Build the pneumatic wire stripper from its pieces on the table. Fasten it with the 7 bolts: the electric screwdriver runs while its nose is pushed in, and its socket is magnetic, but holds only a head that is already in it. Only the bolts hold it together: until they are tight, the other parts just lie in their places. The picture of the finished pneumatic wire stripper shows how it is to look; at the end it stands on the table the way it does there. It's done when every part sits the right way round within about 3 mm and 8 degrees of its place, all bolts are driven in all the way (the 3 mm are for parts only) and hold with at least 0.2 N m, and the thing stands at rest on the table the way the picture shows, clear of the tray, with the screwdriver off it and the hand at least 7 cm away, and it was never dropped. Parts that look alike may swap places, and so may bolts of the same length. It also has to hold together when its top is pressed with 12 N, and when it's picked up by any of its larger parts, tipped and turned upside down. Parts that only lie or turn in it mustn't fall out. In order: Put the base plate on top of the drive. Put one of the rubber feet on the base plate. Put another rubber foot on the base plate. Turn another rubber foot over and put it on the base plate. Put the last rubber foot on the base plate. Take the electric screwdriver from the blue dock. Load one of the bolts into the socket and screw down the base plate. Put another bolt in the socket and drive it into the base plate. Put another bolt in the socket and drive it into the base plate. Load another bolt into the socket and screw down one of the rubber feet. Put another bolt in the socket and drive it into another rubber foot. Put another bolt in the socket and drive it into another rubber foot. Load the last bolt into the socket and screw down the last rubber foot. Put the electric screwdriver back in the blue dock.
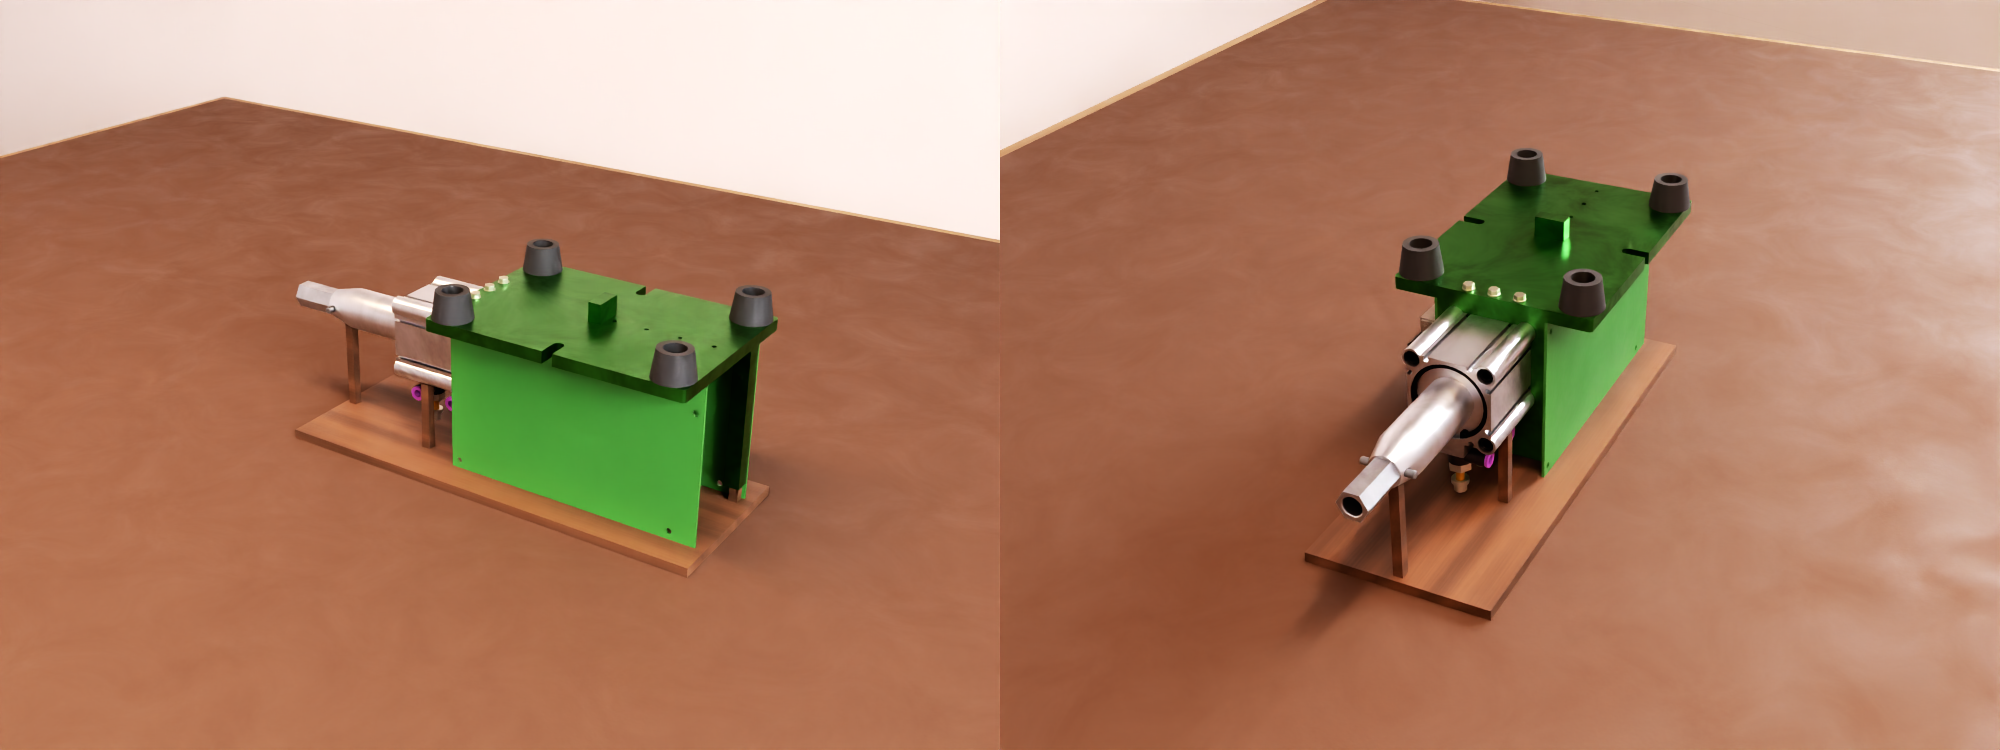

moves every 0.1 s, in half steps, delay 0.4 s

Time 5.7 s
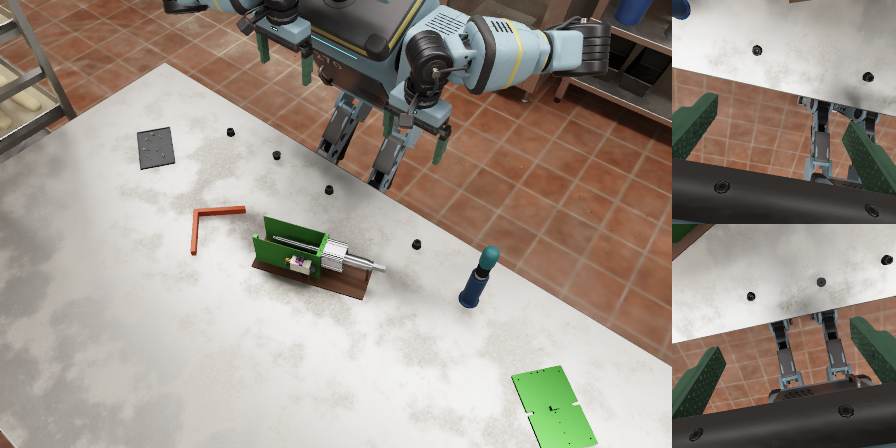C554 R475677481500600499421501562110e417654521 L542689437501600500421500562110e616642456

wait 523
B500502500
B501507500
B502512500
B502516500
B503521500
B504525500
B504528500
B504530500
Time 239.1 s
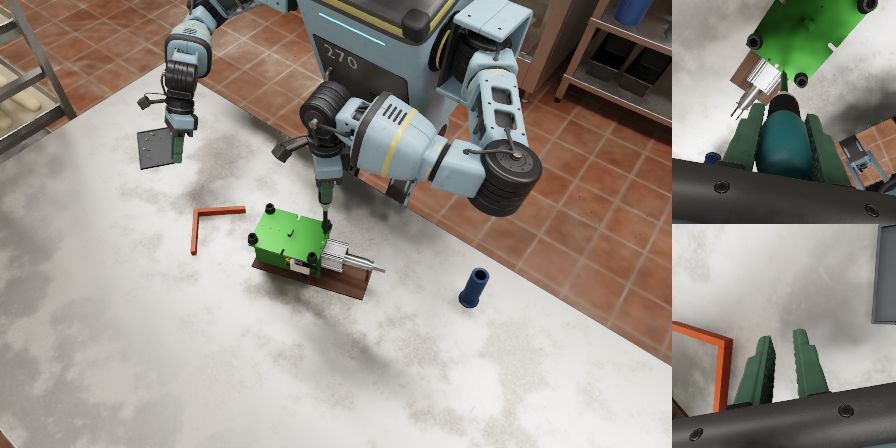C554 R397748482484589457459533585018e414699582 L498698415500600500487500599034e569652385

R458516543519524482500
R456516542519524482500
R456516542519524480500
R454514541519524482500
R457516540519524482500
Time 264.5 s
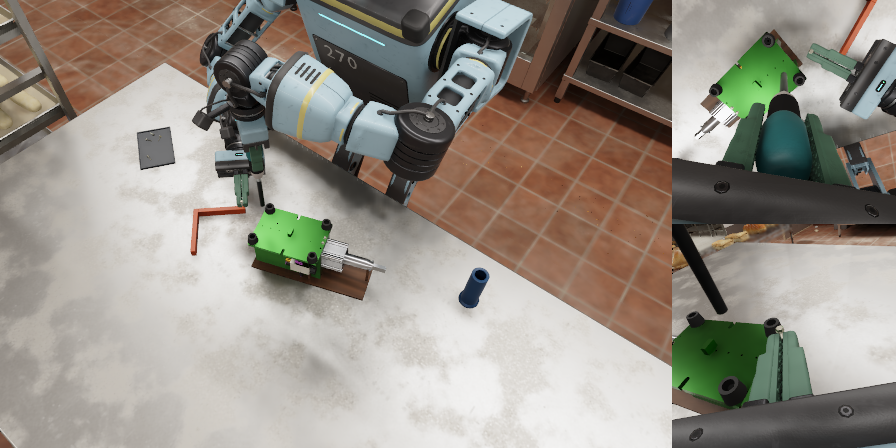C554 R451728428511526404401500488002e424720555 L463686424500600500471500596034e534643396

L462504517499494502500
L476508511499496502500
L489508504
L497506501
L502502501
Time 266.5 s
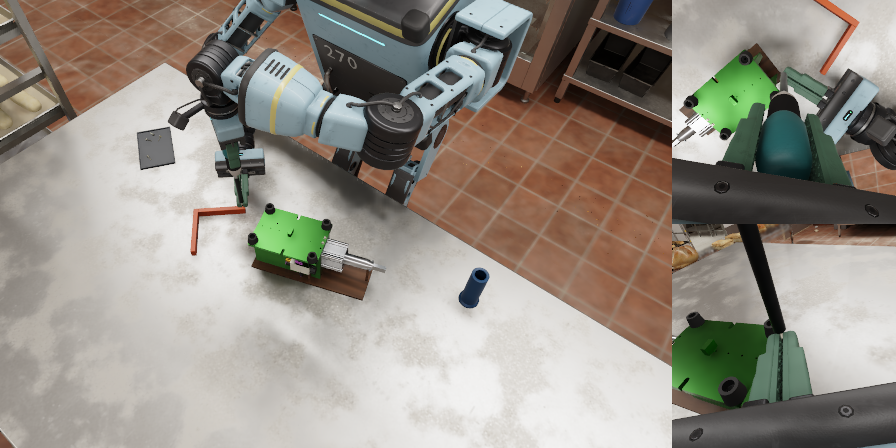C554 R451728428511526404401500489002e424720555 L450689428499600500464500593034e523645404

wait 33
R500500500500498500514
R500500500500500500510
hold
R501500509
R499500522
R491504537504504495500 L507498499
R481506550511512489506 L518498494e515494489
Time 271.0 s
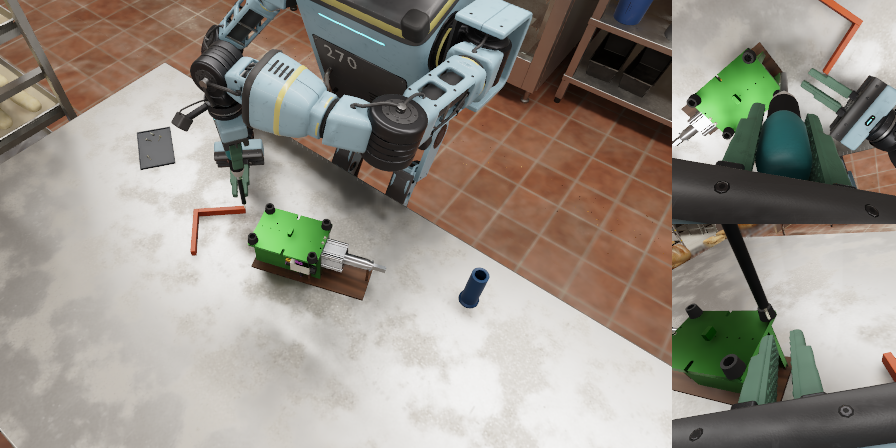C554 R447729439505532406400508497018e425718565 L454689427499600499464500593034e527644401

R446518544519526482500 L583506464501500498500
R446518544518524479500 L583506464
R448520545518524479500 L584506462
R451518544519526482500 L576510465e583506483
R452518545519526482500 L565518471
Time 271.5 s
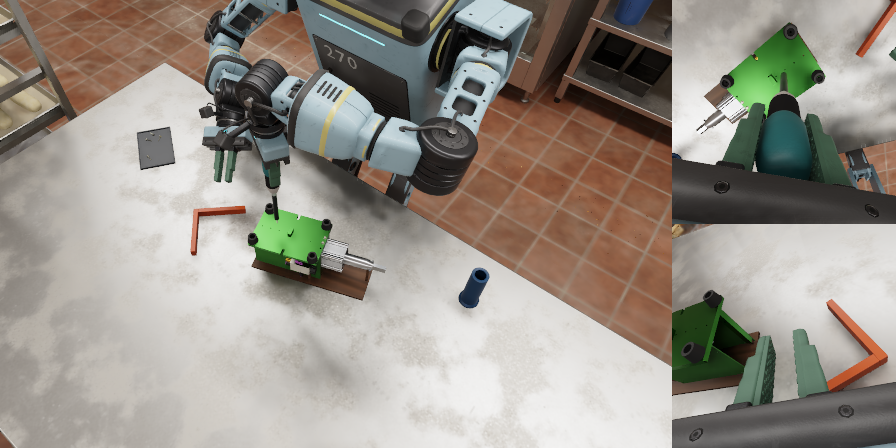C554 R433734452490548413406524524018e424714575 L476691416499600500464500593034e548647390

R451518544519526482500 L543522481
R452522545519526480500 L521524492
R451520544518524479500 L505516498
R452518545517524481500 L500508500
R451518544519526482500
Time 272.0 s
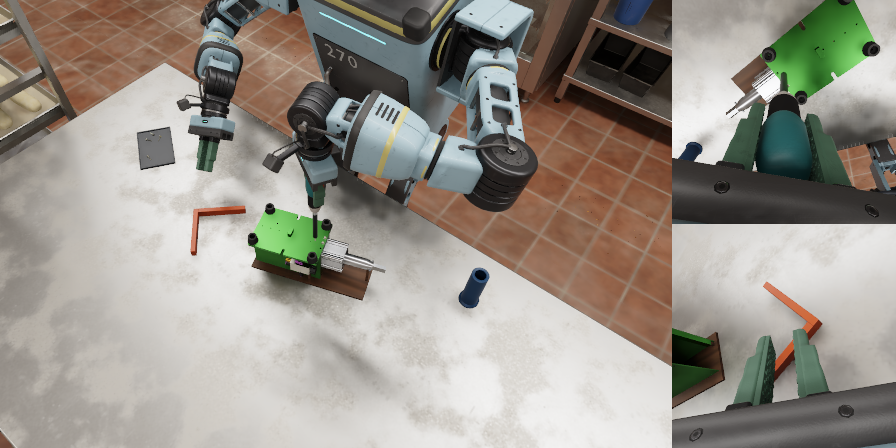C554 R420739465481565426421535550018e422707582 L494695408499600500464500593034e568650385

R449520543519526480500e479472508
R450518546518524479500 L502498501
R455518550519524482500
R456516551519526482500
R457520549519526480500
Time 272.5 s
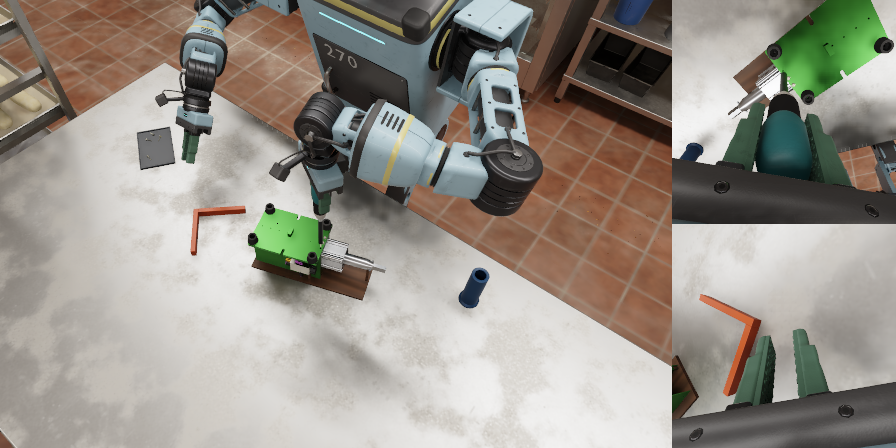C554 R406744477480580443443537573018e418700586 L495698408500600500464500593034e569652385

R456518546518524479500
R457516545517524481500
R455514548519526482500
R455514550519526480500
R455512550519524480500
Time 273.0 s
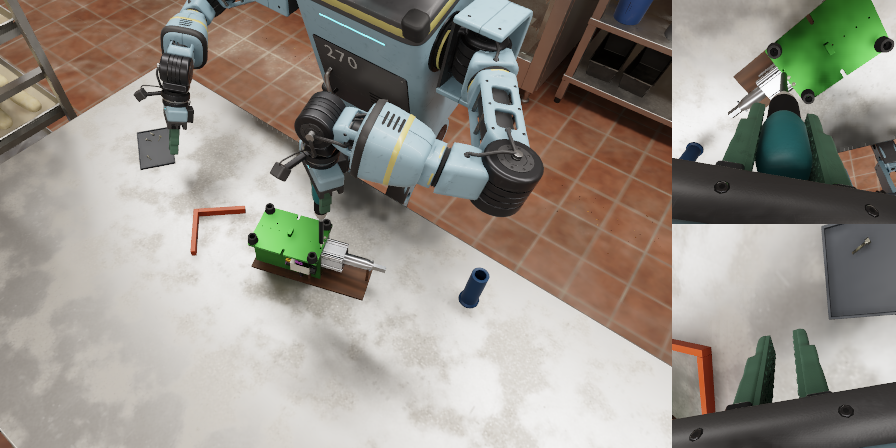C554 R394749491485591462470532590018e414693588 L495698408500600500464500593034e569652385

R455514548519524482500
R457514545517524481500
R460514544518524479500
R460520542519526482500
R464530539519526482500
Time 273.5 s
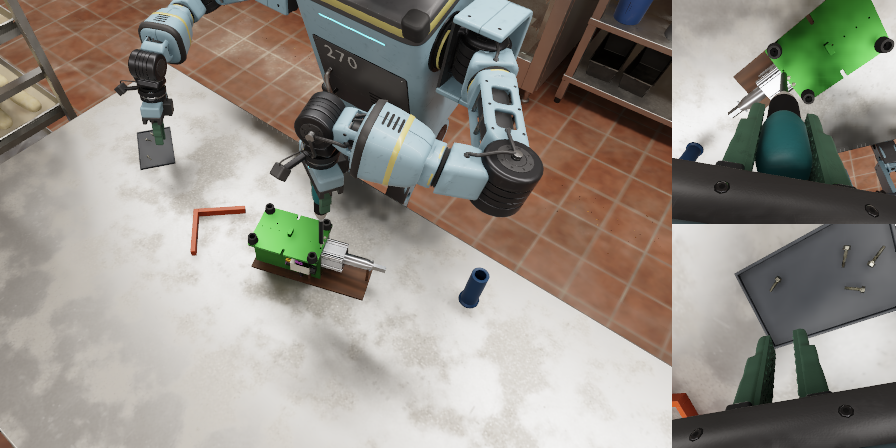C554 R381753505496598481498518598018e412691586 L495698408500600500464500593034e569652385

R473534528514518487500
R486534512
R497524503
R503510499
R501502498500500500500
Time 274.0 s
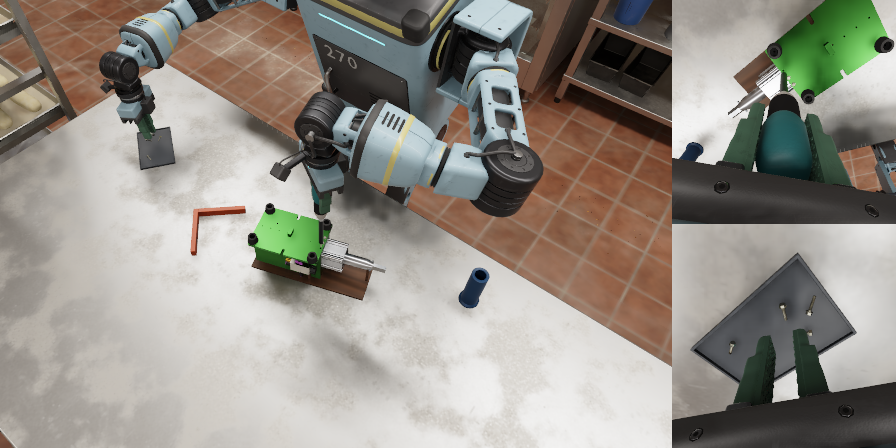C554 R371760515512599496522501598018e410694579 L495698408500600500464500593034e569652385

hold
R500500500
hold
hold
hold
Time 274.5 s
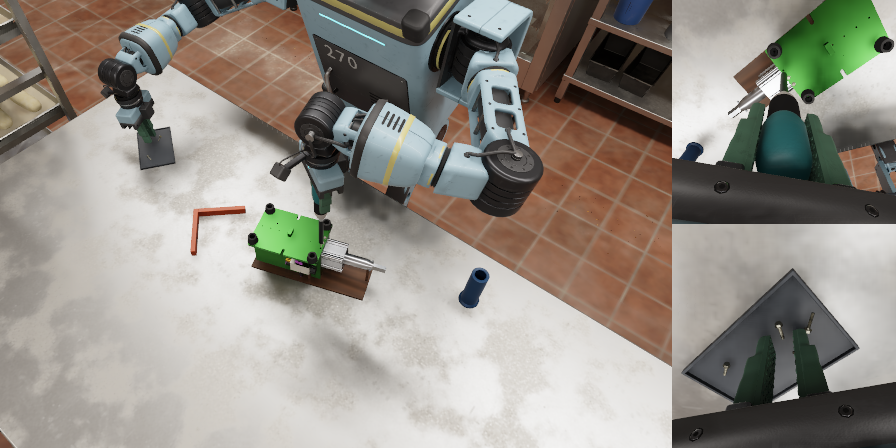C554 R371763515512599497522501598018e410696578 L495698408500600500464500593034e569652385

hold
hold
hold
hold
hold
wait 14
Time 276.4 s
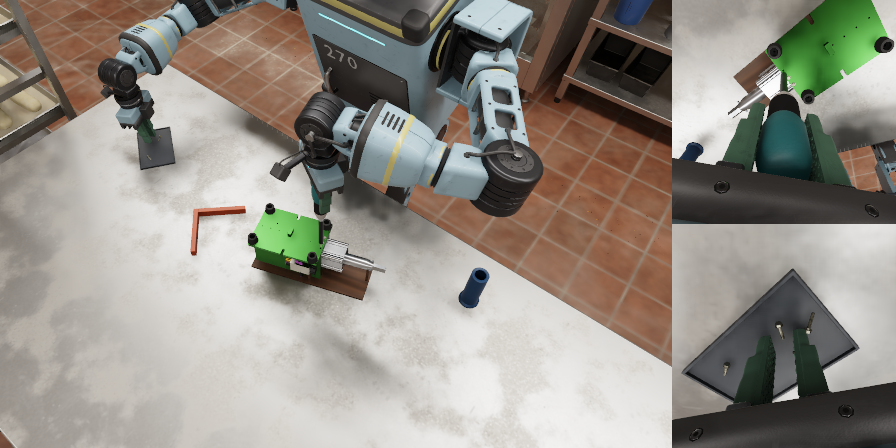C554 R371763515512599497522501598018e410696578 L495698408500600500464500593034e569652385

hold
hold
hold
hold
hold
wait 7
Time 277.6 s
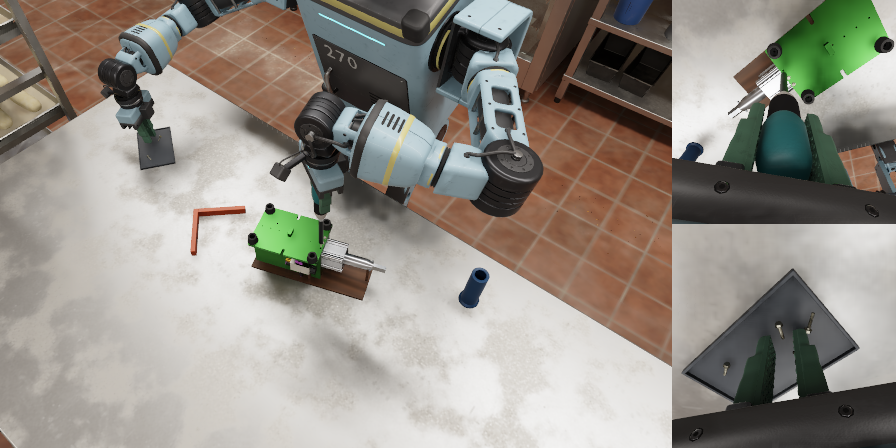C554 R371763515512599497522501598018e410696578 L495698408500600500464500593034e569652385

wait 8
R500500500500500500492
R501502498 L498500499
R499506497500502500500 L499502497
R498510499 L499504497
R498510499500502500500 L499502497
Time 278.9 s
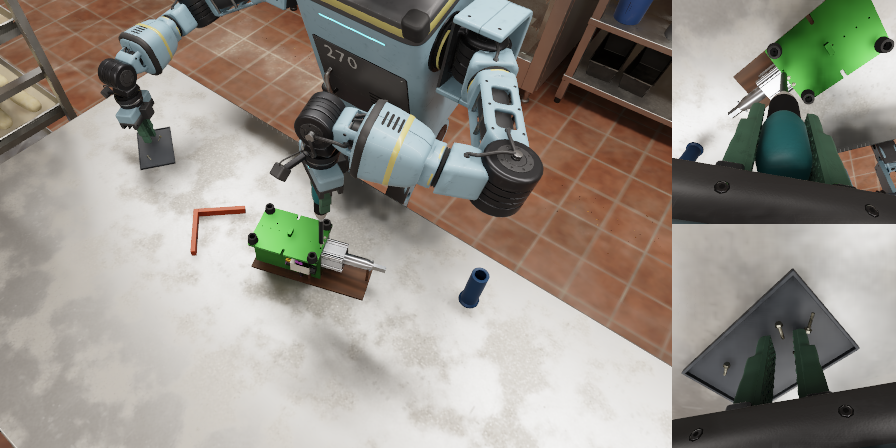C554 R371763515512599497522501598014e410696578 L495698408500600500464500593034e569652385

R500508500 L498502499
R500506500 L500504500
R500506500 L500504500
hold
hold
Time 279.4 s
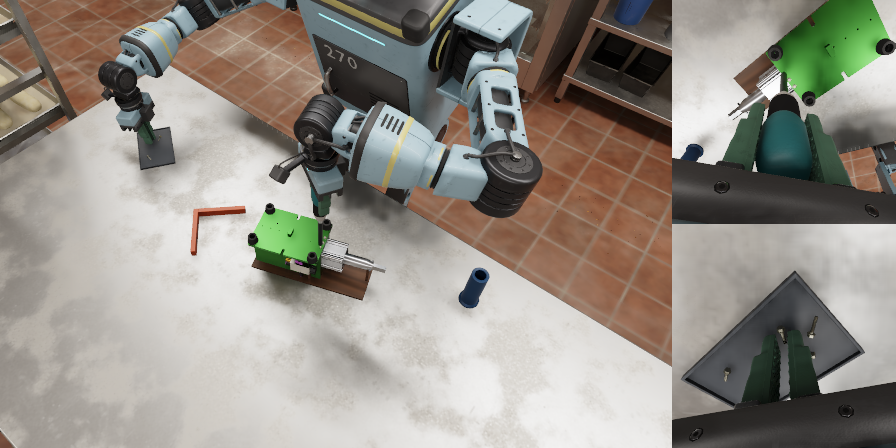C554 R371765515512599496524501597009e411697577 L495699407500600500464500593034e569652385

R500504500500500500491
hold
hold
hold
hold
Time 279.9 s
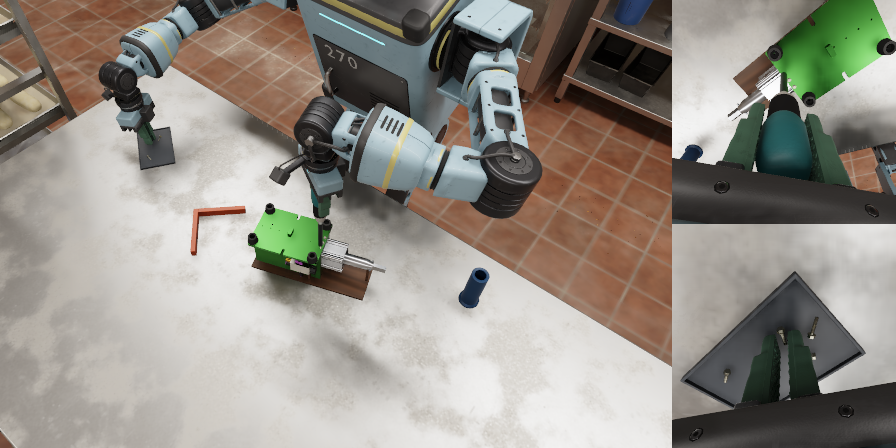C554 R371765515512599497524500597007e411697577 L495700407500600500464500593034e569653385

hold
hold
hold
hold
hold
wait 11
